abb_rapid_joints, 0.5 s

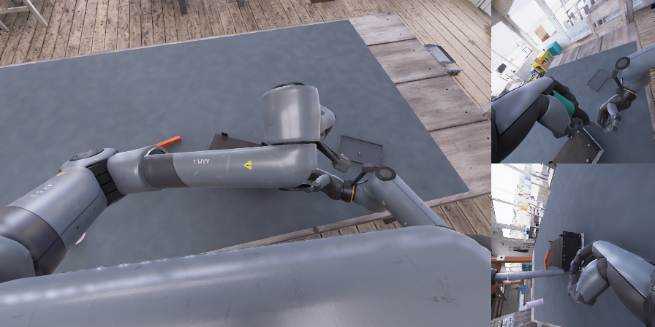R joints -26 42 -9 107 118 -51 24, 347 -179 79, -6 99 10, 79 11 -60, 0, tips 18 37 108, 24 52 109, 6 45 63, -14 43 57. L joints 48 13 -70 123 23 -90 55, 358 -182 262, 0 -2 -100, -70 71 -1, 25, tips 17 -26 124, 25 -67 125, 6 -68 124, -14 -61 121. Torso joints 716. Base. Camera 113 -9 691, 45 -6 -89, -13 -99 0
T_ROB_R: MoveAbsJ [-26.5,41.9,-8.6,106.6,118.4,-51.3,24.4], vmax, fine, tool0;
T_ROB_R: g_MoveTo 0.0;
T_ROB_R: Set_thumb [17.7,37.3,107.5];
T_ROB_R: Set_index [24.4,52.1,108.8];
T_ROB_R: Set_middle [5.6,44.7,63.3];
T_ROB_R: Set_ring [-13.6,42.9,56.6];
T_ROB_L: MoveAbsJ [48.5,13.5,-69.8,122.8,22.5,-89.6,54.6], vmax, fine, tool0;
T_ROB_L: g_MoveTo 24.9;
T_ROB_L: Set_thumb [17.4,-26.5,123.6];
T_ROB_L: Set_index [25.4,-67.3,124.6];
T_ROB_L: Set_middle [5.6,-68.4,124.3];
T_ROB_L: Set_ring [-13.9,-61.4,121.3];
Set_torso [716.0];
Set_base [0.0,0.0,0.0];

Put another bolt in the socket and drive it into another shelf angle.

T_ROB_R: MoveAbsJ [-26.5,41.9,-8.7,106.7,118.3,-51.2,24.5], vmax, fine, tool0;
T_ROB_R: Set_thumb [17.6,41.2,105.8];
T_ROB_R: Set_index [24.4,48.1,106.8];
T_ROB_R: Set_middle [5.6,44.9,64.0];
T_ROB_R: Set_ring [-13.4,43.0,57.1];
T_ROB_L: MoveAbsJ [48.5,13.5,-69.7,122.9,22.6,-89.7,54.5], vmax, fine, tool0;
T_ROB_L: g_MoveTo 9.7;
T_ROB_L: Set_thumb [22.3,-64.5,107.5];
T_ROB_L: Set_index [23.4,-43.0,115.6];
T_ROB_L: Set_middle [4.6,-53.6,118.2];
T_ROB_L: Set_ring [-13.9,-61.3,121.3];
Set_base [0.0,-0.1,0.0];
